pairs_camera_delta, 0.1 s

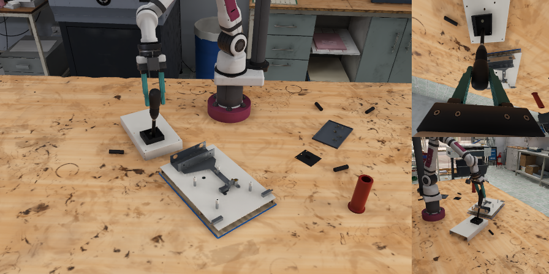R -155 -109 1159, 5 95 30, 95 -14 28, 37. Camera 815, 0 -80 -60

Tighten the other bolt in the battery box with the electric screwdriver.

position x=+0 y=-11 z=-7 grip=-10
